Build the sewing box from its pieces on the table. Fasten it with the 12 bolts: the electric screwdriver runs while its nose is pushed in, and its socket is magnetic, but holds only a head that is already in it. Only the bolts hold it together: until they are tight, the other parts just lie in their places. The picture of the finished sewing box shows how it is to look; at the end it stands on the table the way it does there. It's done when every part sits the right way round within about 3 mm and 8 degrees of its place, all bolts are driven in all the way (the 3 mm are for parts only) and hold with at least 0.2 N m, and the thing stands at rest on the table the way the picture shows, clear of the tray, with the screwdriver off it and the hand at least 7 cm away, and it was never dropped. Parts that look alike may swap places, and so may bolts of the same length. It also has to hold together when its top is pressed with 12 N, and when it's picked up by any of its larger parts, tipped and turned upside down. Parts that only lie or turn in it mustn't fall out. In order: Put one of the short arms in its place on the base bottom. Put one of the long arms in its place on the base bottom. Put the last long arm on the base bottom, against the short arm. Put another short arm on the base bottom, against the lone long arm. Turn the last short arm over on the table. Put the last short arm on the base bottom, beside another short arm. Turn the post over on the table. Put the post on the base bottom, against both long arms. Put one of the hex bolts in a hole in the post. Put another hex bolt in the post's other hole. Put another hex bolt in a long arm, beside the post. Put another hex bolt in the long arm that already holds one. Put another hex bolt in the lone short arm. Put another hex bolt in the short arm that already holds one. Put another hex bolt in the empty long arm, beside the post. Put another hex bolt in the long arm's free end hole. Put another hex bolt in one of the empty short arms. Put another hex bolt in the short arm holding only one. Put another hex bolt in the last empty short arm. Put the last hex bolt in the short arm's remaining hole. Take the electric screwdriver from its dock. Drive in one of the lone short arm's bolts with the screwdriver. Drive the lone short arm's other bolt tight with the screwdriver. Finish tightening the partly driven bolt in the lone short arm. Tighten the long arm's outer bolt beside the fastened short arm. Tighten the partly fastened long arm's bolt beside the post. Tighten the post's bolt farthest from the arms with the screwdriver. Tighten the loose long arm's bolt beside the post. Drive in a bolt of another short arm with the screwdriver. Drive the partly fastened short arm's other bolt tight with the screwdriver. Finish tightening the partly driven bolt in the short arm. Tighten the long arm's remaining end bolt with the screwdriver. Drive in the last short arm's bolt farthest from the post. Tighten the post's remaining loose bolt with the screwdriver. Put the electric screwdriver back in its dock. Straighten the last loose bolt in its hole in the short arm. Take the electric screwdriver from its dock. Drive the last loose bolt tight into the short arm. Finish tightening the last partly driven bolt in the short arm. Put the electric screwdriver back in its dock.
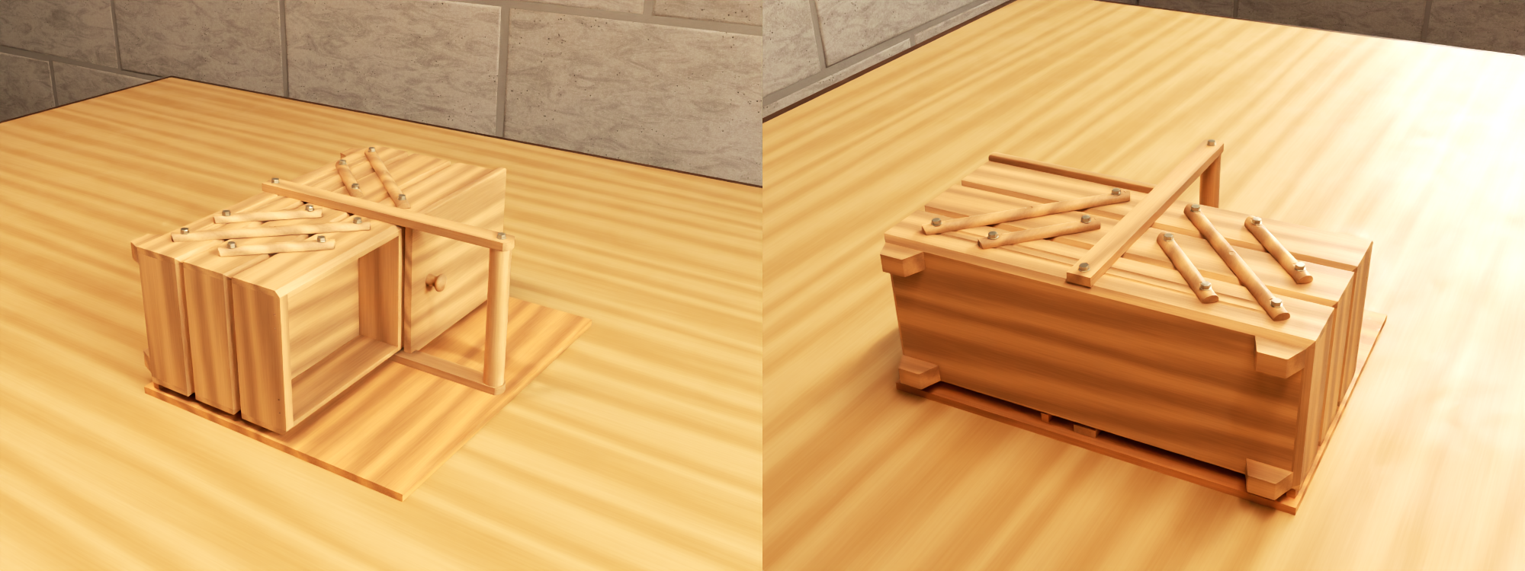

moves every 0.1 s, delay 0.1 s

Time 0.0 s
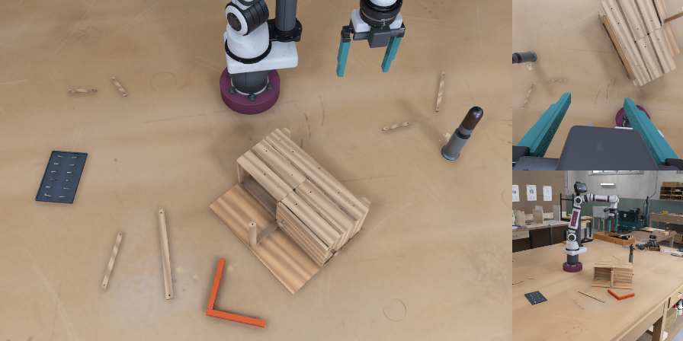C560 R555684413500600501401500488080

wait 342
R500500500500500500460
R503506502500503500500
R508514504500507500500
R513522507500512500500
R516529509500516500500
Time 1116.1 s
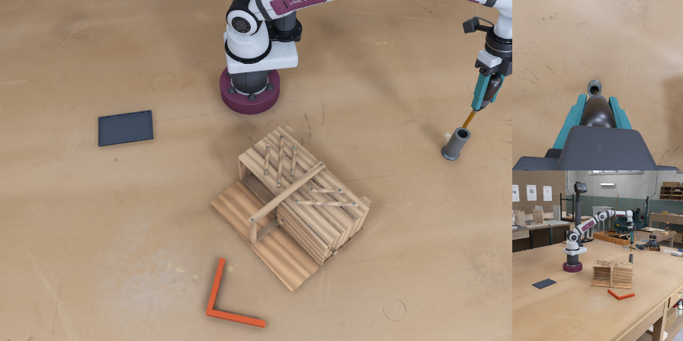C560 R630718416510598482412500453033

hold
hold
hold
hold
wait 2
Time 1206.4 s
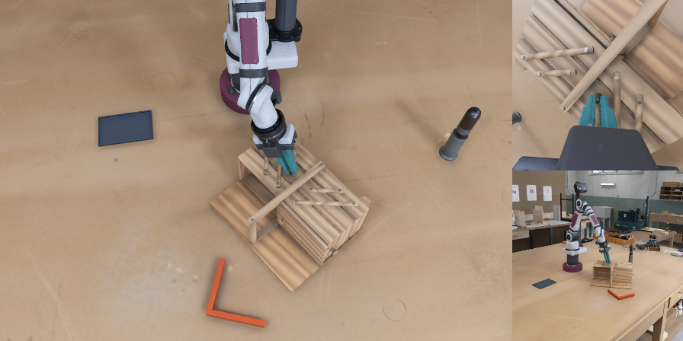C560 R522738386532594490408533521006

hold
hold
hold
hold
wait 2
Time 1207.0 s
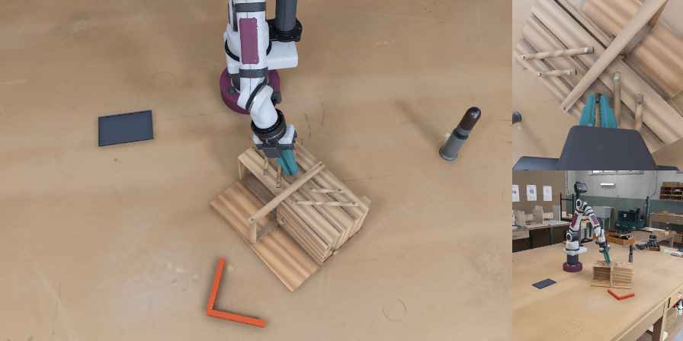C560 R522738386532594490408533521006

R500498500
R500500500
hold
hold
R501500500501500501500
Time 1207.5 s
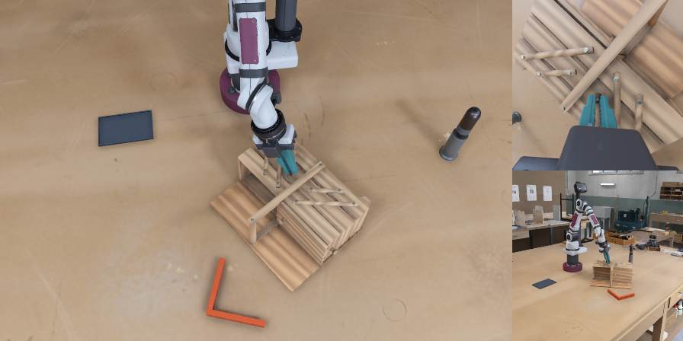C560 R521738386532594490408533521006

R501500499501500503500
R501500499501500504500
R501500499501500504500
R501500499501500504500
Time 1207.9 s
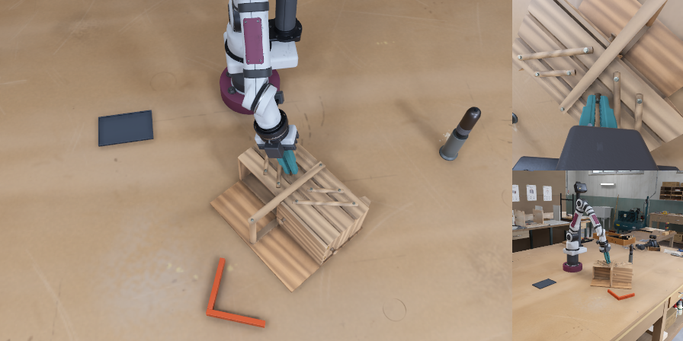C560 R521738386527596492406528522006

R501500499501500503500
R502500499501500504500
R502500499501500504500
R502500499501500503500
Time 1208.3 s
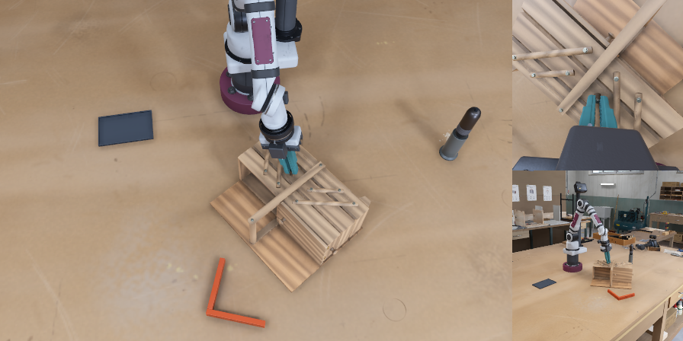C560 R521738386519598494405520523006

R502500499501500503500
R502500499501500504500
R502500499501500504500
R503500499501500503500
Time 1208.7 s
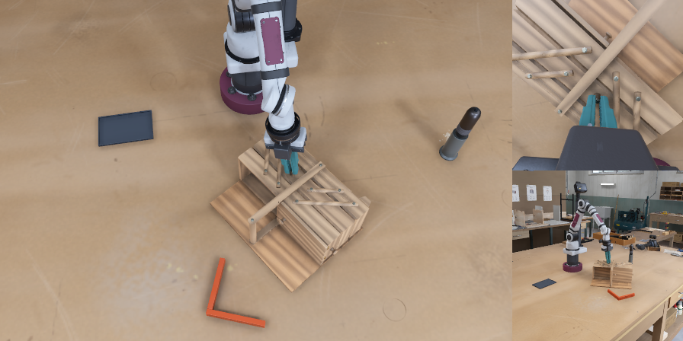C560 R521738386513599496404513523006

R503500499501500503500
R502500499501500504500
R502500499501500504500
R502500499501500503500
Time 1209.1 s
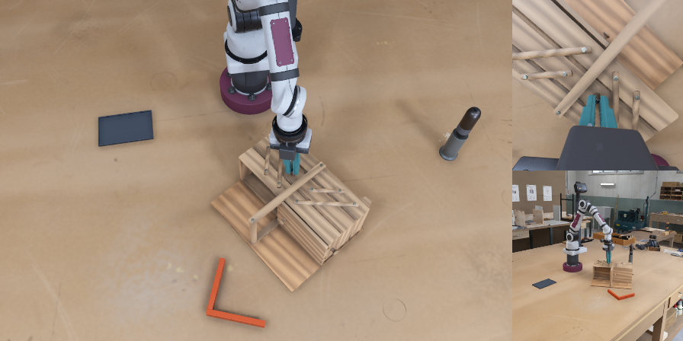C560 R522738386506600498403507523006

R502500499501500503500
R502500499502500504500
R502500499502500504500
hold
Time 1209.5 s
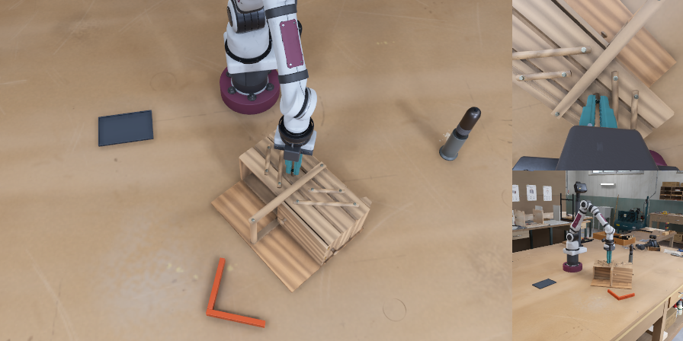C560 R522738386500600500403500523006

R501500499500500501500
hold
hold
hold
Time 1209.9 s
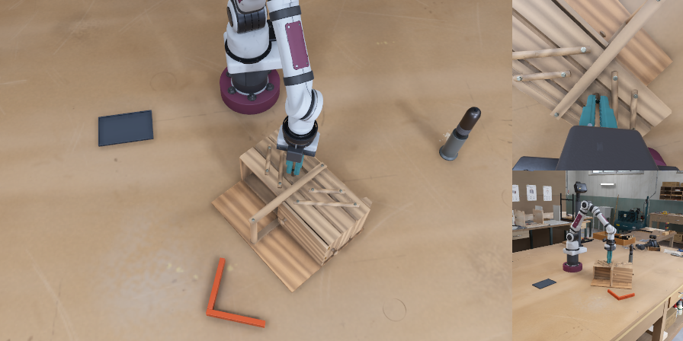C560 R522738386498600501403498523006

hold
hold
hold
hold
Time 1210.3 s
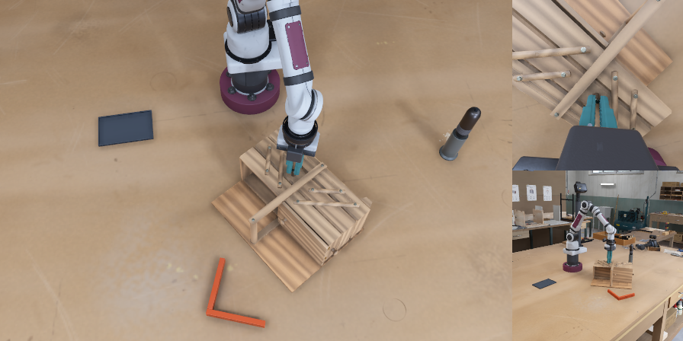C560 R522738386498600501403498524006

hold
hold
hold
hold
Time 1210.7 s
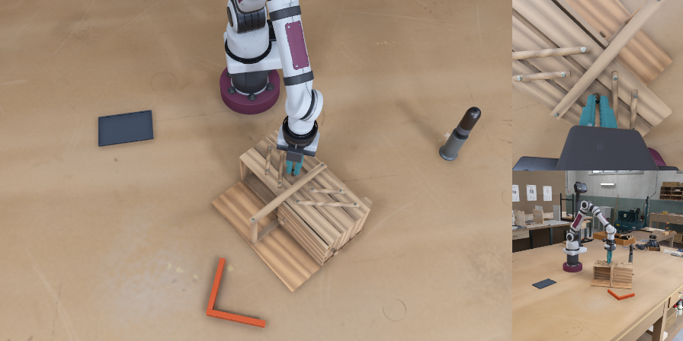C560 R522738386498600501403498523006

hold
hold
hold
hold
hold
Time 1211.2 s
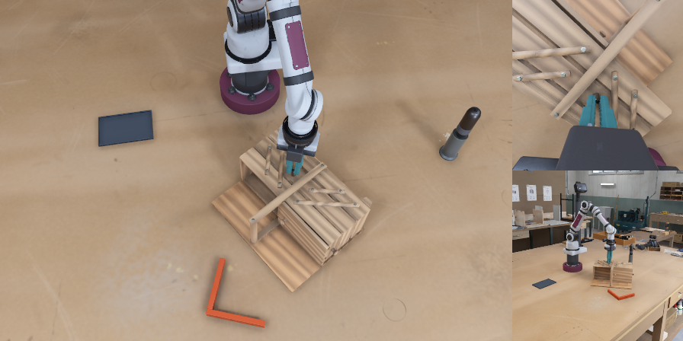C560 R522738386498600501403498524006

hold
hold
hold
hold
hold
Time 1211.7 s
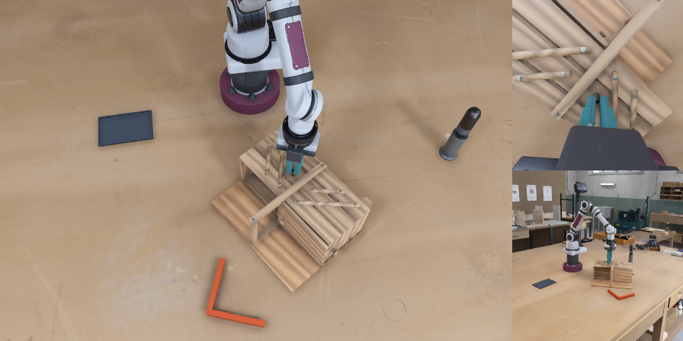C560 R522738386498600501403498523006

hold
hold
hold
hold
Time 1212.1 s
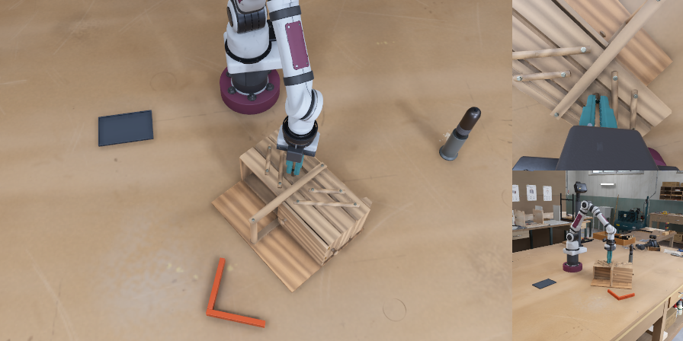C560 R522738386498600501403498523006

hold
hold
hold
hold
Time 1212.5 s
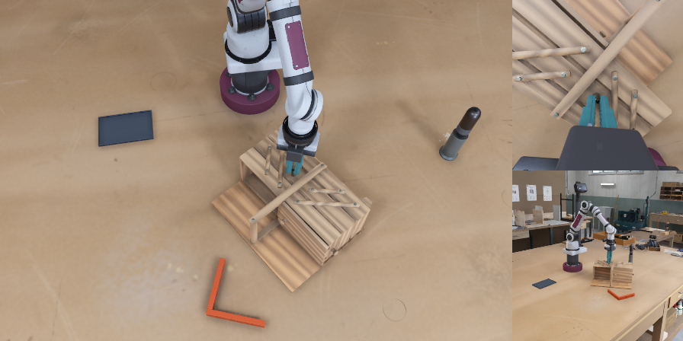C560 R522738386498600501403498523006

hold
hold
hold
hold
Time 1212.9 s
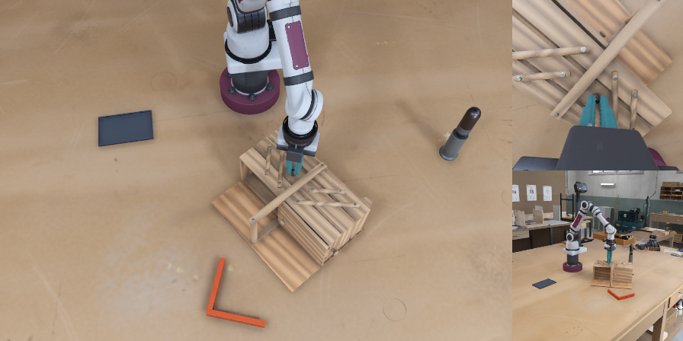C560 R522738386498600501403498523006

hold
hold
hold
hold
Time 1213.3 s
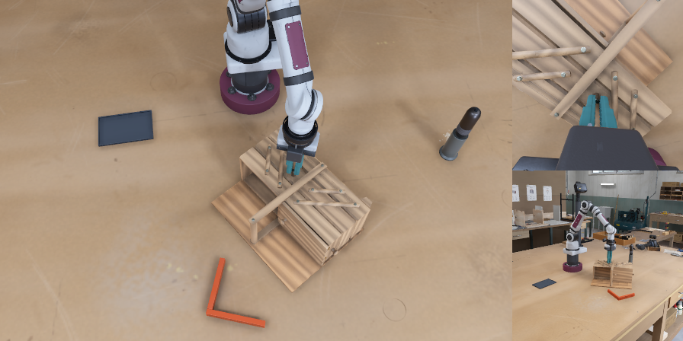C560 R522738386498600501403498524006

hold
hold
hold
hold
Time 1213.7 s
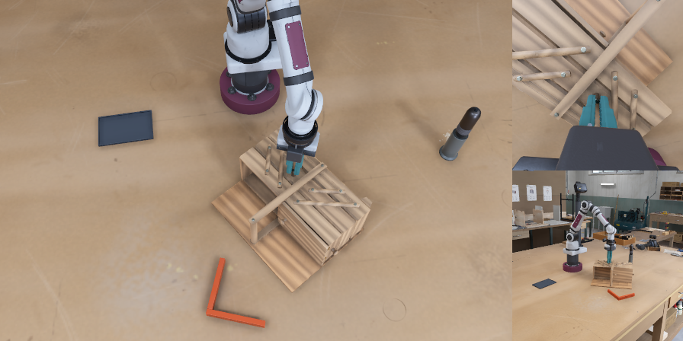C560 R522738386498600501403498523006

hold
hold
hold
hold
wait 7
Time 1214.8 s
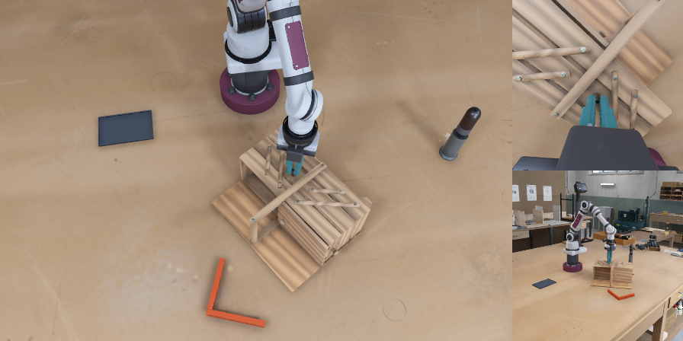C560 R522738386498600501403498523006

hold
hold
hold
hold
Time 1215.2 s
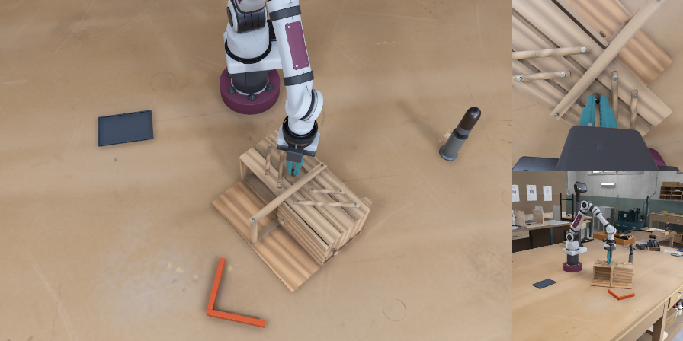C560 R522738386498600501403498523006

hold
hold
hold
hold
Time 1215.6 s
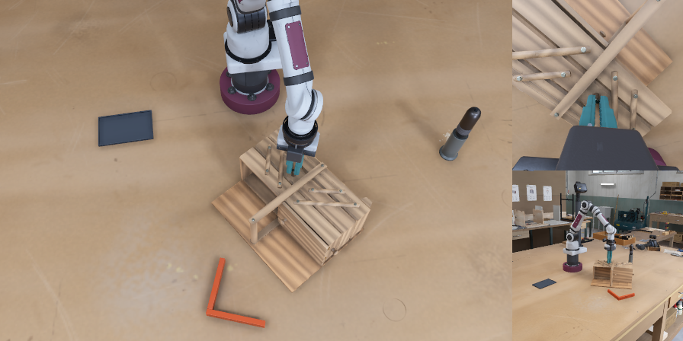C560 R522738386498600501403498523006

hold
hold
hold
hold
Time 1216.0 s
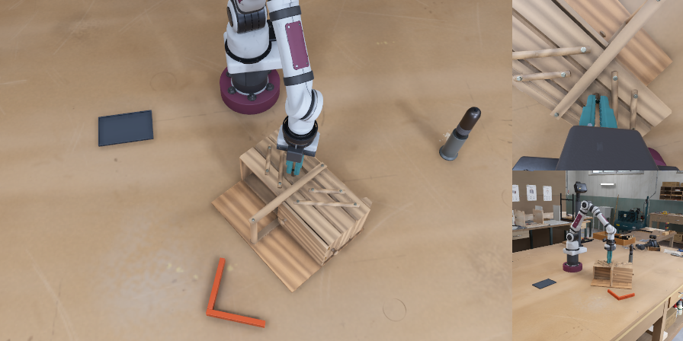C560 R522738386498600501403498523006

hold
hold
hold
hold
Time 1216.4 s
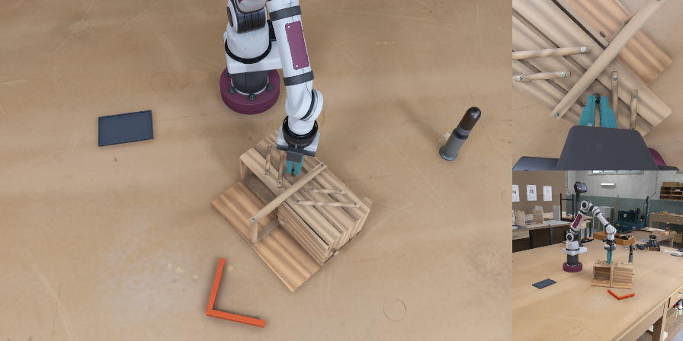C560 R522738386498600501403498523006

R501500499500500499515
R501500499500500499507
hold
hold
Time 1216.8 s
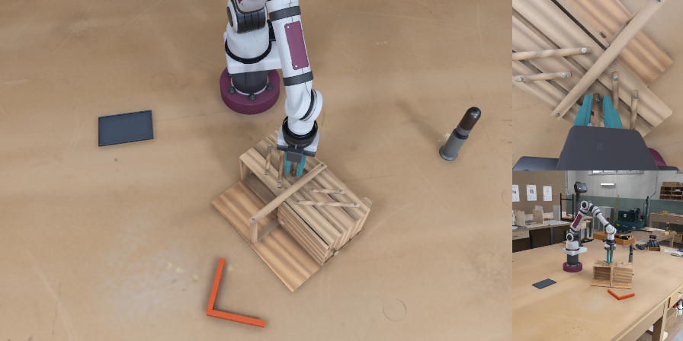C560 R522738386498600501403498523018

hold
R500499500
R500498501
R500498501500502499500
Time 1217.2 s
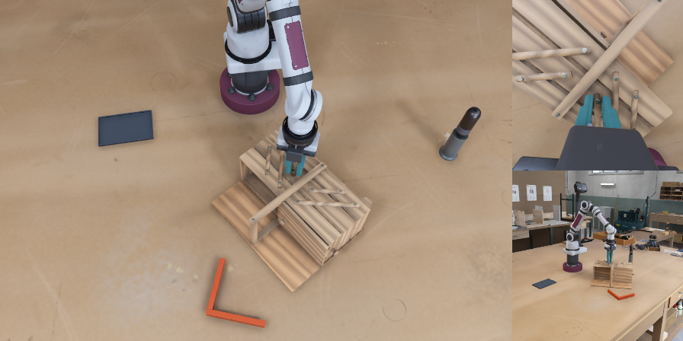C560 R522738386499600501403498523013

R500499500499504496500
R500500500499508493500
R500501501499511491500
R500501500499512489500
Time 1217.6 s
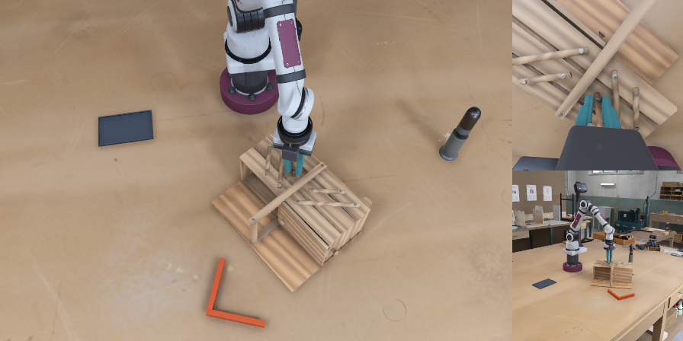C560 R523738386508600499406508534013

R500500500499513489500
R500500501499513489500
R500500501499513489500
R500500500499512489500
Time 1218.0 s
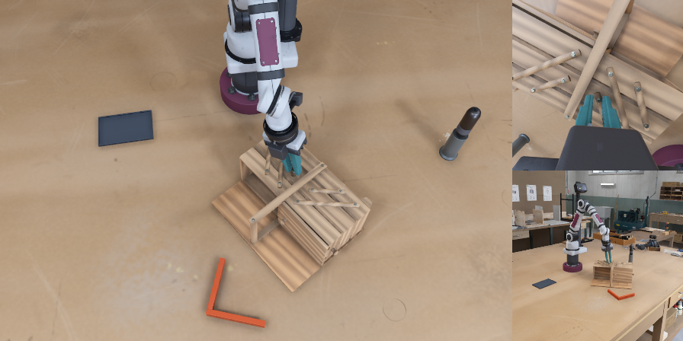C560 R523738386524597494417523551013

R500500499499511491500
R499500500499507494500
hold
R500500500
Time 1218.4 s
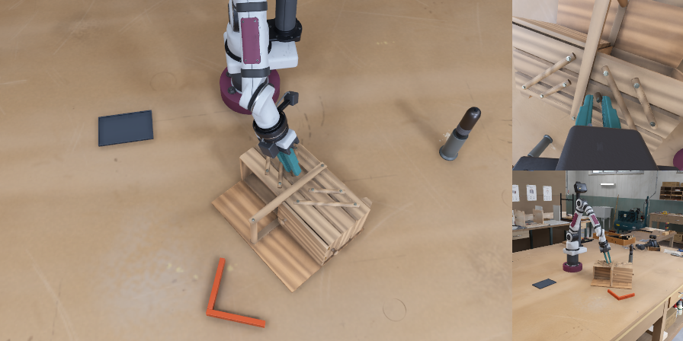C560 R522738386532594490426532559013

R500500499500500500500
hold
R500500500
hold
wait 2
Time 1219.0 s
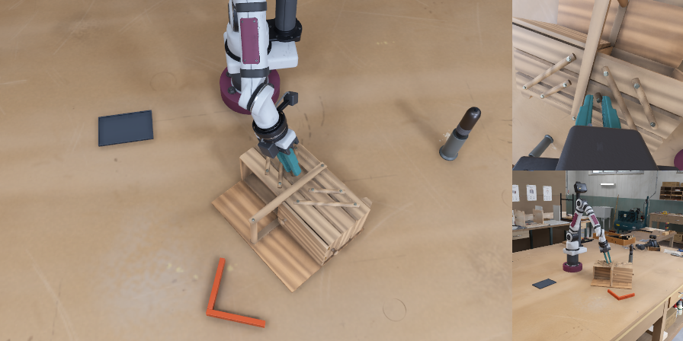C560 R523738386532594490426532559013

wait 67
R499499501
hold
hold
hold
R500500500500500500497
R500500500500500500496
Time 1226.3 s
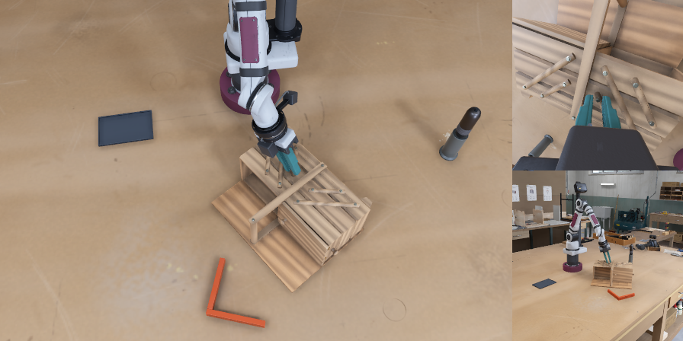C560 R522738386532594490426532559013

R500500500500500500508
R500500500500500500497
hold
hold
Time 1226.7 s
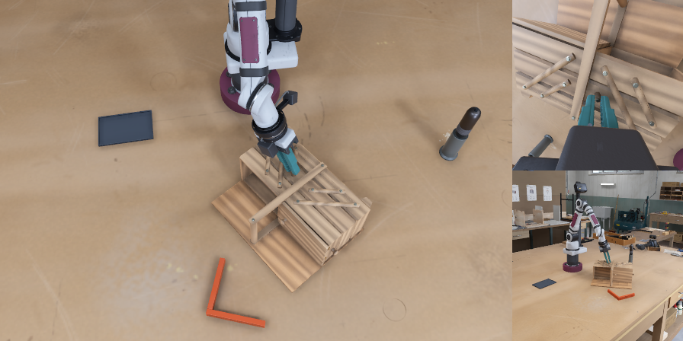C560 R522738386532594490426532559005

hold
hold
R501500500500500500508
hold
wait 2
